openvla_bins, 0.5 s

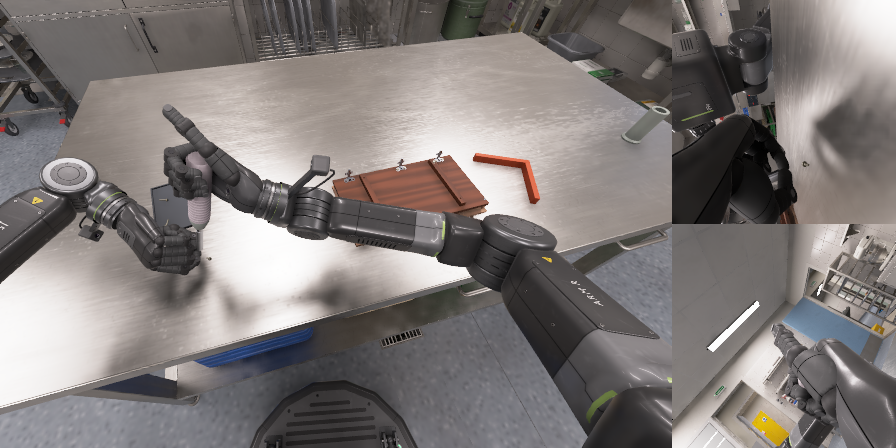R -224 -58 326, -70 26 -66, -53 -81 24, 0, tips 66 95 80, 22 35 68, 5 30 61, -11 28 57, -27 37 70. L -251 52 523, 77 12 63, -32 -77 55, 0, tips 18 -38 106, 20 -51 108, 7 -44 67, -10 -42 60, -22 -41 55. Base. Camera 489, 1 -58 -82

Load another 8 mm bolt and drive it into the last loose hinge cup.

131 124 123 128 128 128 0 128 128 128 128 128 128 128 128 128 128 128 128 128 128 128 128 128 128 128 128 128 0 128 128 128 128 128 128 128 128 128 128 128 128 128 128 128 128 128 128
